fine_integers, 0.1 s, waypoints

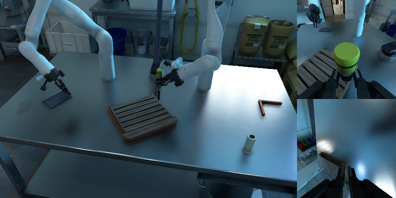R 436 -432 122, 17 66 -73, -72 -43 -55, 8. L 330 79 192, -28 -76 -59, -94 35 0, 31. Camera 1415 218 914, -78 -15 -61, -19 98 0
43619,-43163,12227,-21696,10250,1722,769,33031,7850,19184,13063,-18745,6657,3136

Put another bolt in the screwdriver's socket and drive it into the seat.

42383,-44906,11780,-20676,13892,2231,831,33018,7871,19317,13052,-18733,6665,38
